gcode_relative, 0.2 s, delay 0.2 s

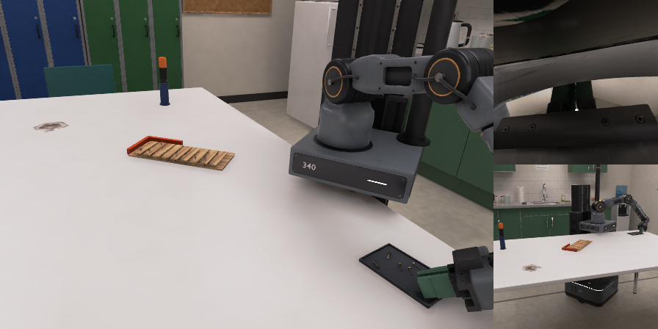R 428 264 26, 9 -86 -50, 99 11 0, 6. Base. Camera 1028 218 469, -81 -43 -41, -48 88 3

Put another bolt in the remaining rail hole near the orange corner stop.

G91 G1 X0.1 Y-0.4 Z9.8 A0.0 B0.0 C0.0 S0.0
